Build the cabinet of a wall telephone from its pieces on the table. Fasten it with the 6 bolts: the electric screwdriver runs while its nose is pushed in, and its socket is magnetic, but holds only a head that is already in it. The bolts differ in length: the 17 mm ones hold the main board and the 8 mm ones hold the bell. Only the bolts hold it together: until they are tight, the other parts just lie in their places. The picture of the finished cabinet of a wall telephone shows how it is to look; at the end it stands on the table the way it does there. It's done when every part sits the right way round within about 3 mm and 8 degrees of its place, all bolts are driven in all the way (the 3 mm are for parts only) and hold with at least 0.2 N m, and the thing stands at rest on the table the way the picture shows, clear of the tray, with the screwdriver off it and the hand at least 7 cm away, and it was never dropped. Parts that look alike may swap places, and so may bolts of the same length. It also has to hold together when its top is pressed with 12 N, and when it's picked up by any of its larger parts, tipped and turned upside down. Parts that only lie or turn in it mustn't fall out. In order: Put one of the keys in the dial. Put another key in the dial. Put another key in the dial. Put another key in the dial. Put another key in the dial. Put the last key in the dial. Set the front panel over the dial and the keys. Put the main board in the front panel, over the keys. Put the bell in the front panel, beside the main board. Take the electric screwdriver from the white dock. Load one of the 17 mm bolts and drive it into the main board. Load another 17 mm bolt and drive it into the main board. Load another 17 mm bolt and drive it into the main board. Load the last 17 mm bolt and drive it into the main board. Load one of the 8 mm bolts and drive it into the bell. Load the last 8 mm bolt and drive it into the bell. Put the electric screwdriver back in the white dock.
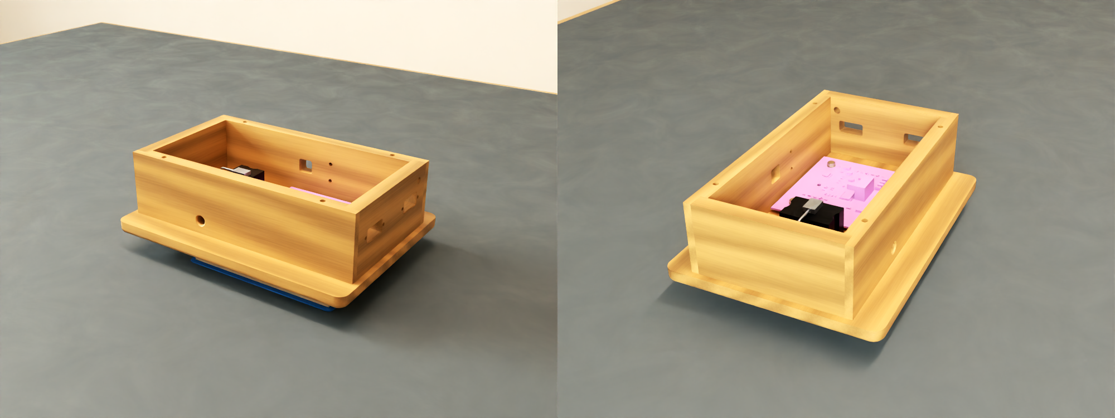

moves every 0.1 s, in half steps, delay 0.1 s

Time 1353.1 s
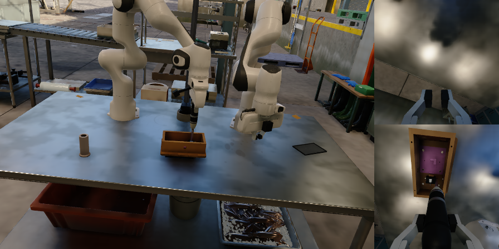C524 R520621571500600498486502599034e438513637 L583629525500600500589500545014e594513623

hold
hold
hold
hold
hold
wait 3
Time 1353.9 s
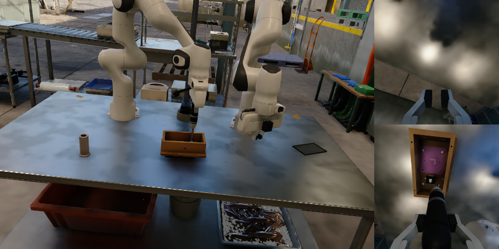C524 R520621571500600498486502599034e438513637 L583629525500600500589500545014e594513623

hold
hold
hold
hold
hold
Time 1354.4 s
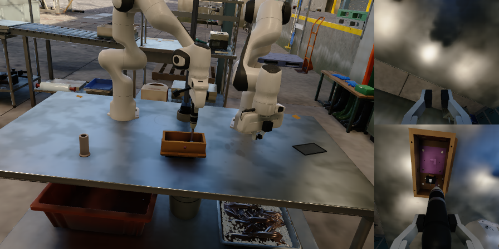C524 R520621571500600498486502599034e438513637 L583629525500600500589500545014e594513623

hold
hold
hold
hold
hold
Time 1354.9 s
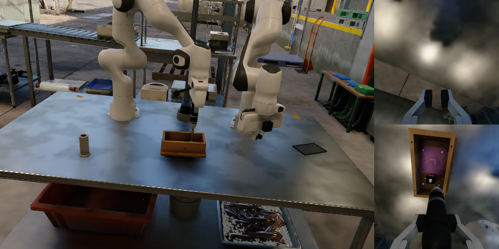C524 R520621571500600498486502599034e438513637 L583629525500600500589500545014e594513623

hold
hold
hold
hold
hold
